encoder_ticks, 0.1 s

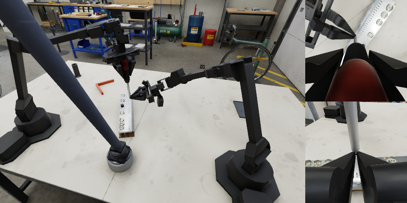R joints 50 29 95 85 56 62, 273 46 119, -36 86 -37, 92 39 0, 2. L joints 63 18 62 0 97 114, 263 62 249, 3 -6 -100, -77 63 -6, 35. Camera -310 -211 571, 77 20 -60, 26 -97 1
2617,2377,3131,3021,2686,2758,2,2770,2248,2748,2051,3151,3348,35

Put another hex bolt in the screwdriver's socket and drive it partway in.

2617,2377,3131,3022,2686,2758,0,2770,2248,2748,2049,3151,3375,24
